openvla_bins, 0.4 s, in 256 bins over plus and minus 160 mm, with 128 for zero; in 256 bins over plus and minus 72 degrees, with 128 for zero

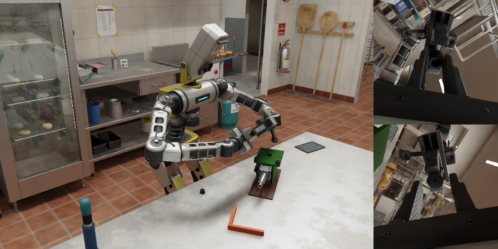R 295 43 1490, 64 -27 71, -54 -82 18, 40. L 313 38 1513, -64 28 -71, 54 -50 -68, 22. Base. Camera 798, -1 -94 -35

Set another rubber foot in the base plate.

99 130 91 104 124 132 93 156 128 136 153 135 109 1 128 128 128
